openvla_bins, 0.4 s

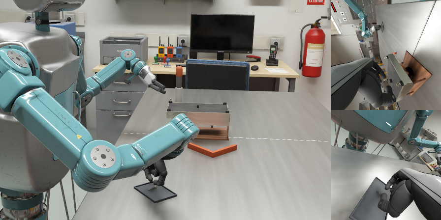R -34 219 1258, -6 97 24, -53 -23 82, 4, tips 17 33 107, 18 61 108, 6 43 74. L 1 -75 1804, 79 55 26, -15 -24 96, 15, tips 17 -25 106, 17 -68 108, 7 -44 74. Base. Camera 1323, 2 -96 -26

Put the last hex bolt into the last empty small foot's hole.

127 141 130 128 128 128 12 128 128 128 128 128 128 128 128 128 128 128 128 128 128 128 41 128 128 128 128 128 128 128 128 128 128 128 128
